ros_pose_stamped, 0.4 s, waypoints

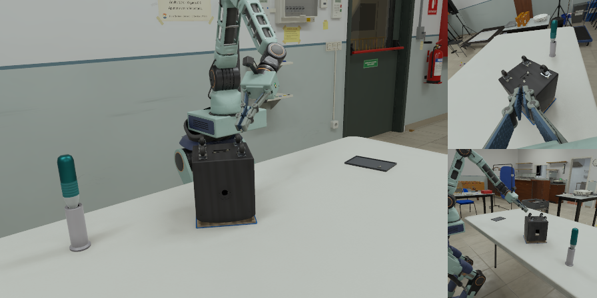R 513 -295 987, 35 -74 -58, -90 -43 0, 5. Base. Camera 1320 -929 1216, -79 55 -28, 59 81 -5
pose: {position: {x: 0.5134, y: -0.2949, z: 0.9865}, orientation: {x: 0.752, y: -0.473, z: 0.389, w: 0.246}}
gripper: {position: 0.0054}
base: {forward: 0.0000, left: 0.0000, turn_left: 0.000}

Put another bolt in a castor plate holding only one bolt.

pose: {position: {x: 0.5154, y: -0.3005, z: 0.9826}, orientation: {x: 0.752, y: -0.472, z: 0.390, w: 0.247}}
gripper: {position: 0.0000}
